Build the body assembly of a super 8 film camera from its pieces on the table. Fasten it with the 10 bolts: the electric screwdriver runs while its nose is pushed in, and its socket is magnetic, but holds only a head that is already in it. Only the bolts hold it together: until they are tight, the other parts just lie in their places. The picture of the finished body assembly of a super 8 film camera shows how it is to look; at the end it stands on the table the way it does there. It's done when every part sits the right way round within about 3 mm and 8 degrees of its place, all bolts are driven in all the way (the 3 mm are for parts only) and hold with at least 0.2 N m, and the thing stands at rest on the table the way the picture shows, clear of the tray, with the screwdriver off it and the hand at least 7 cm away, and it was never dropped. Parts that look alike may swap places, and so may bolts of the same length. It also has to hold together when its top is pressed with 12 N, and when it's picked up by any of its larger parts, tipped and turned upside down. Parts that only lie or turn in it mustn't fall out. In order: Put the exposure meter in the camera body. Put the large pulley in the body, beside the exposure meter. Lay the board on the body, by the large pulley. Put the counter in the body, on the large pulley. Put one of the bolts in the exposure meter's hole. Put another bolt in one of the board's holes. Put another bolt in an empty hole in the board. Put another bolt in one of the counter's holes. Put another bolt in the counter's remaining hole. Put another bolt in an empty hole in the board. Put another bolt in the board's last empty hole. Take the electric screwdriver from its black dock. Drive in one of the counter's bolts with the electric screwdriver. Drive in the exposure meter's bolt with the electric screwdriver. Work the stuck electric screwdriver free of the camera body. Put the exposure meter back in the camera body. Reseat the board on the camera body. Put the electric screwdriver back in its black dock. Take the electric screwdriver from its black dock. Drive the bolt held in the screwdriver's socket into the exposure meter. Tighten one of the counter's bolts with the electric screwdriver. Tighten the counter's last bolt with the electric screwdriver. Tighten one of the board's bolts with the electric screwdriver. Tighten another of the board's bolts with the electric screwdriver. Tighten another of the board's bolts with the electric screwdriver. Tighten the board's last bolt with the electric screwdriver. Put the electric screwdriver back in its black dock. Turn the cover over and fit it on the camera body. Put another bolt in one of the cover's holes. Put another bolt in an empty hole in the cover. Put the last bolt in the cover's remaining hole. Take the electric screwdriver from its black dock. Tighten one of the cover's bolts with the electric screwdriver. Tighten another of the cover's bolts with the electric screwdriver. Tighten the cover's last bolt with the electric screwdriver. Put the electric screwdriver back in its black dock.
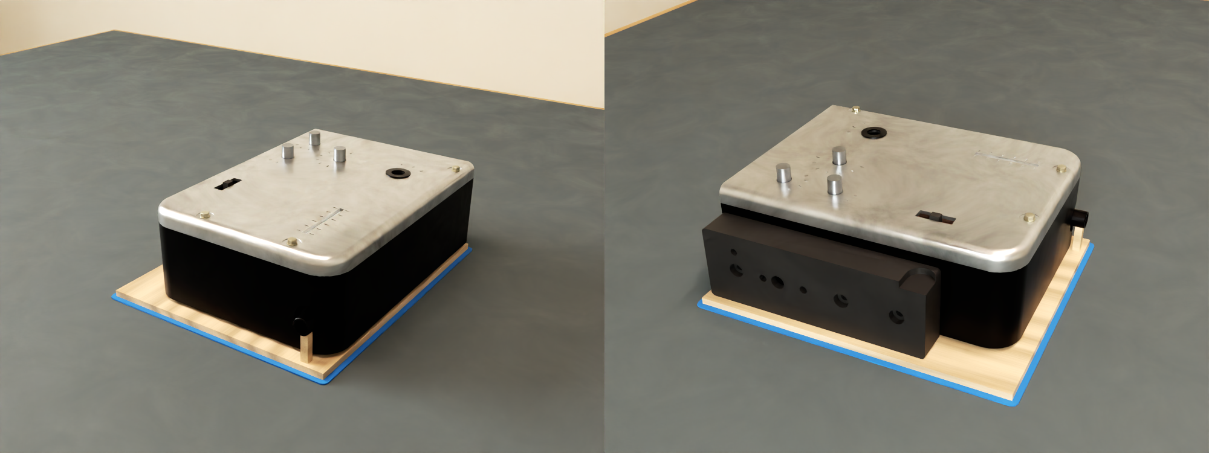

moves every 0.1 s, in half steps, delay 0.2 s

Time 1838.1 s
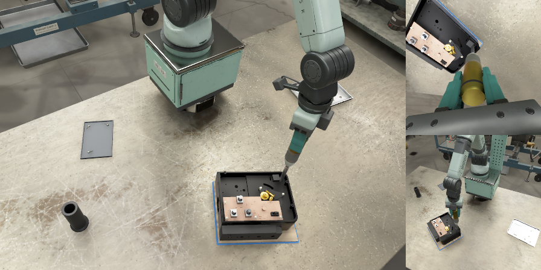C553 R571649357509599492557502582033e533536412

hold
hold
hold
hold
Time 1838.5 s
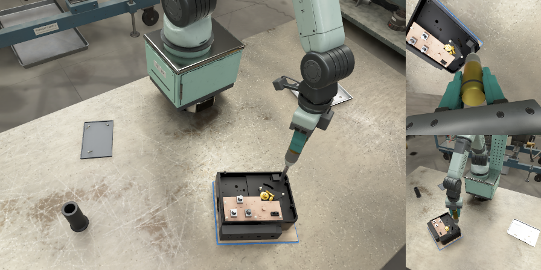C553 R571649357509599492557502582033e533536412

hold
hold
hold
hold
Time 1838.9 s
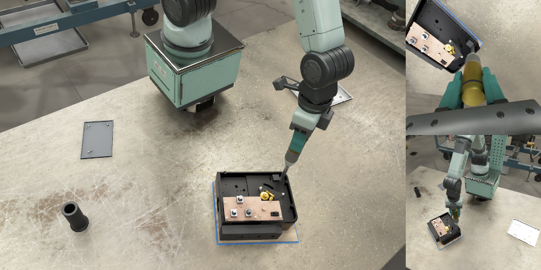C553 R571649357509599492557502582033e533536412

hold
hold
R496502498502500499500
R495502496503500498500
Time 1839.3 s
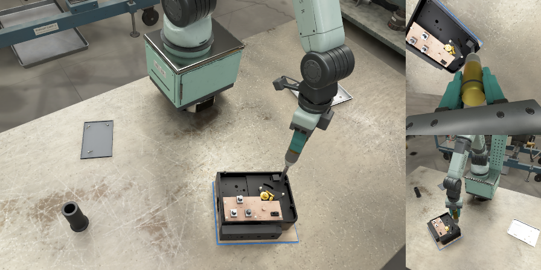C553 R571649357509599492557502582033e533536412

R496502498503500498500
R498502497
hold
R499502498502500499500
